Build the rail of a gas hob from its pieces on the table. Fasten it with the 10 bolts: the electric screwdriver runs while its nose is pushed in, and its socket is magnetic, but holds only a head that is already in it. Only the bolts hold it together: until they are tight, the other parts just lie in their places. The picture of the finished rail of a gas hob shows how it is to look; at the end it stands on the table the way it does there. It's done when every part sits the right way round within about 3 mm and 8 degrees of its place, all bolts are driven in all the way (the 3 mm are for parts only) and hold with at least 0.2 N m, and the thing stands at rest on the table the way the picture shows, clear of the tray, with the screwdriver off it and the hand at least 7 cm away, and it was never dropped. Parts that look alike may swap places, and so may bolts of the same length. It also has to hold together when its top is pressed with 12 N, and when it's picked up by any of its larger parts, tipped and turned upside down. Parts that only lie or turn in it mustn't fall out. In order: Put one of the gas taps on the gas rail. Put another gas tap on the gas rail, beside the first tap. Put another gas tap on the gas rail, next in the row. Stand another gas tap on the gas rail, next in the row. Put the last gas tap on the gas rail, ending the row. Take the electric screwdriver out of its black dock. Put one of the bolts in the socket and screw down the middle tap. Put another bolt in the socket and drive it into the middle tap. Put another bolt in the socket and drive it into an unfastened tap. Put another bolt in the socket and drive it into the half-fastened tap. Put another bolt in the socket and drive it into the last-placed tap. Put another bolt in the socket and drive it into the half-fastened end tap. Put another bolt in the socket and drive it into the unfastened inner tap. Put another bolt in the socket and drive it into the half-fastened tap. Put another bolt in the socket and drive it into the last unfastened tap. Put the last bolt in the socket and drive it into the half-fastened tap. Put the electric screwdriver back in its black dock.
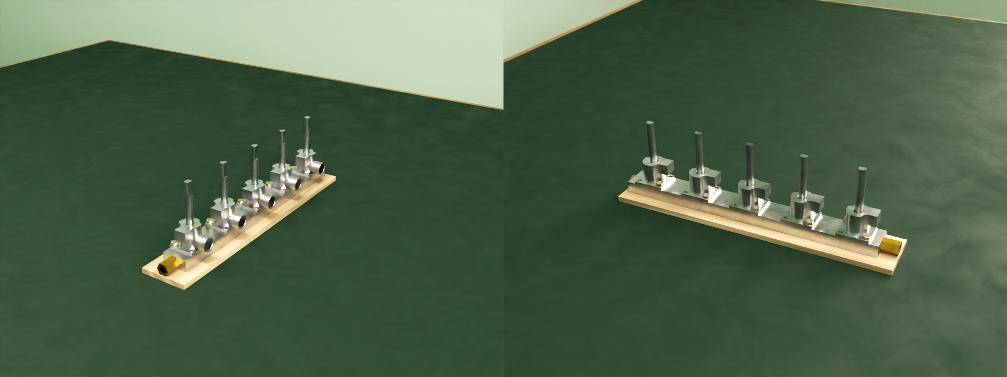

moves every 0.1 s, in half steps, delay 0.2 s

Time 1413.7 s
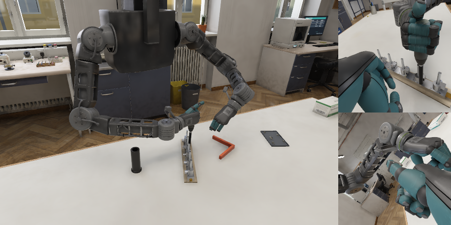C528 R534618494510502599600500490000t565596580i522533566m505531560r489532566e415613457 L559637478469593522558500582001t518465606i518441608m507457574r490460566e591586575

hold
hold
hold
R496506498
hold
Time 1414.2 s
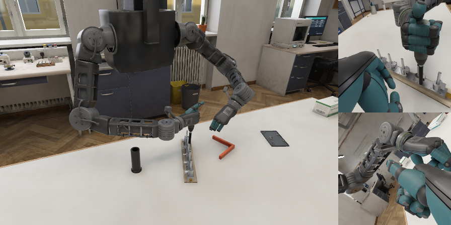C528 R534618494510503599600500490000t565596580i522533566m505531560r489532566e415613457 L559637478469593522558500582001t518465606i518441608m507457574r490460566e591586575

Rr499502494
hold
hold
Rr500502494
hold
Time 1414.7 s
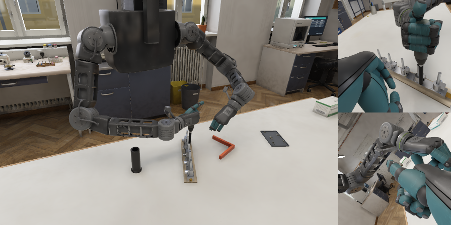C528 R533618494510502600600500490000t565596580i522533566m505531560r489532565e415613457 L559637478469593522558500582001t518465606i518441608m507457574r490460566e591586575

hold
hold
hold
hold
hold
R499506498
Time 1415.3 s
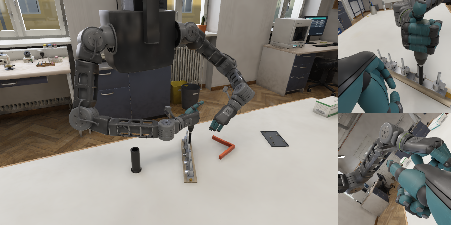C528 R533618494510502600600499490000t565596580i522533566m505531560r489532565e415613457 L559637478469593522558500582001t518465606i518441608m507457574r490460566e591586575

R499502498
R499498498
R499494498503498501500
R499494498
R497492499500496500500
R497492499
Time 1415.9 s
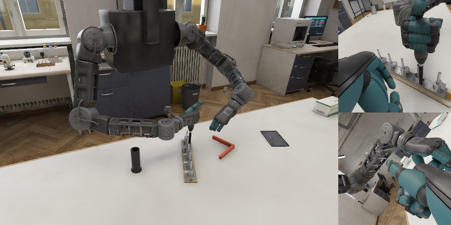C528 R533617494509501600600500491000t565596580i522533566m505531560r489532565e415613457 L559637478469593522558500582001t518465606i518441608m507457574r490460566e591586575

R500494500498496501500
hold
hold
hold
hold
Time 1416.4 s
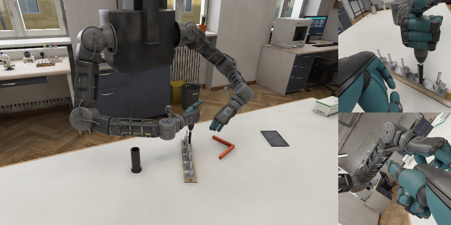C528 R533616494506501600600500494000t565596580i522533566m505531560r489532565e416613456 L559637478469593522558500582001t518465606i518441608m507457574r490460566e591586575

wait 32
R500498500 L502500499
R500494500 L513502502499498498500
R500486500500502500500 L527504507498494497500
R503472498 L550512515497490495500
R507456500498504501500 L572518521496486493500
R516440500498506501500 L588524525495482491500
R522430499500506500500 L593528529492480491500
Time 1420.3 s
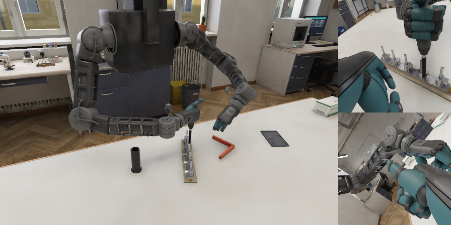C528 R533611494507501600600500493000t565596580i522533566m505531560r489532565e416612455 L567639480471594519553500585001t518465606i518441608m507457574r490460566e592583579

R528442484506506503500e519490477 L592528532492478491500
R532462463514508508500 L591526533494478490500
R533492437523514512500 L590526531494480490500
R534516418530518515500 L591528533494480490500
R534530411534520519500 L593528534494480490500
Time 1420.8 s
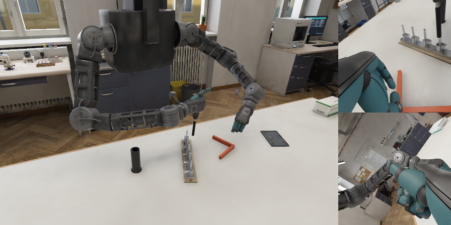C528 R541598486516492598599506484000t565596580i522533566m505531560r489532565e420610451 L594647489477597507535501594001t518465606i518441608m507457574r490460566e593575589

R535532408534520519500 L592526532493480488500
R534532407534520519500e516502500 L593524529491480489500
R534532407534520519500 L595524528492478491500
R533530405534522519500 L592526528494478490500
R534530407534522519500 L591528530494480490500
